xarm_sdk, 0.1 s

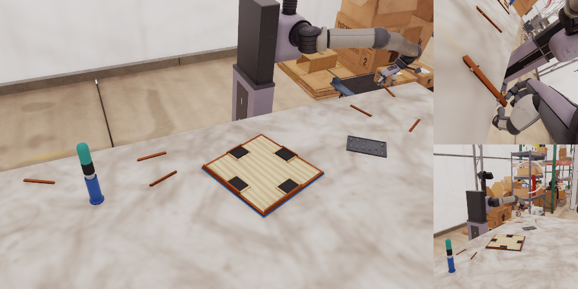R 492 -241 -4, 0 2 -100, -96 28 1, 10, tips 15 24 90, 15 56 92, 5 37 62, -8 34 55. Base. Camera -863 -1484 914, 28 74 -61, 93 -36 0
arm.set_servo_cartesian([492.3, -241.3, -3.9, 179.6, 0.8, -106.4])
arm.set_gripper_position(109)
arm.move_thumb(14.6, 23.6, 89.9)
arm.move_index(14.8, 56.0, 91.8)
arm.move_middle(5.1, 37.0, 61.8)
arm.move_ring(-8.3, 33.7, 55.4)
base.move(0.0, 0.0, 0.0)

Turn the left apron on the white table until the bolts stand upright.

arm.set_servo_cartesian([492.0, -241.6, -6.3, 179.6, 0.8, -106.3])
arm.set_gripper_position(107)
arm.move_thumb(14.7, 23.4, 90.0)
arm.move_middle(5.1, 37.1, 61.9)
arm.move_ring(-8.3, 33.7, 55.5)
base.move(-0.2, 0.0, 0.0)
